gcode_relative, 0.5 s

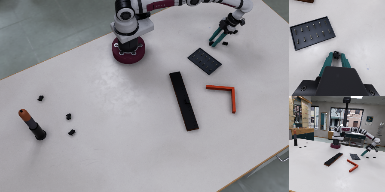R 183 405 15, -12 -48 -87, -97 24 0, 28. Camera 888 -409 1184, -44 25 -86, 50 86 -1

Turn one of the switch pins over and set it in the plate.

G91 G1 X0.0 Y-0.2 Z1.0 A0.0 B0.0 C0.0 S21.6
